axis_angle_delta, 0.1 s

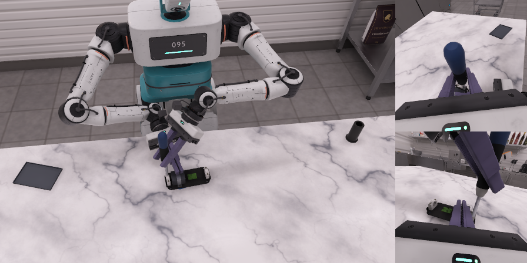R 472 -52 816, 94 25 -21, 26 -97 0, 4. L 477 -109 896, 37 -64 -68, -87 -49 -1, 30. Base. Camera 1164 -101 1821, -65 11 -76, 16 99 0

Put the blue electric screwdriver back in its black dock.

right position: 0.0 -0.1 -0.4; rotation: -0.26 0.96 0.10 0.9; gripper: 0.7
left position: 0.0 0.0 -0.5; rotation: 0.55 0.83 0.07 0.4; gripper: 0.0
base: 0.0 0.0 0.0
